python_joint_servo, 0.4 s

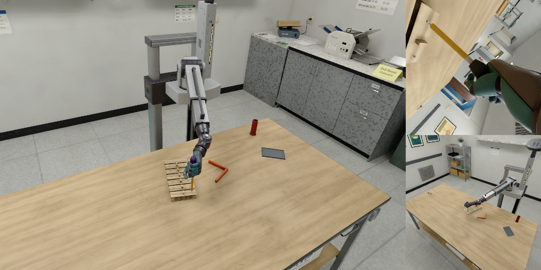R joints 22 74 158 -95 -28 6, 728 -425 941, 3 -99 -11, 98 5 -20, 0, tips 35 65 102, 19 31 73, 5 29 74, -8 26 68, -20 28 66. Torso joints 675. Base. Camera 1592 -908 1815, -69 47 -55, 52 85 6
arm.servo_j([0.390, 1.292, 0.158, -1.655, -0.493, 0.109])
arm.gripper.move(0.000)
arm.move_thumb(0.035, 0.065, 0.102)
arm.move_index(0.019, 0.031, 0.073)
arm.move_middle(0.005, 0.029, 0.074)
arm.move_ring(-0.008, 0.026, 0.068)
arm.move_little(-0.020, 0.028, 0.066)
torso.move(0.675)
base.move(0.000, 0.000, 0.000)

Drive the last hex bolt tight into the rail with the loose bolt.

arm.servo_j([0.391, 1.289, 0.158, -1.653, -0.490, 0.111])
arm.move_thumb(0.033, 0.067, 0.101)
arm.move_index(0.021, 0.030, 0.069)
arm.move_ring(-0.008, 0.025, 0.064)
arm.move_little(-0.018, 0.029, 0.052)
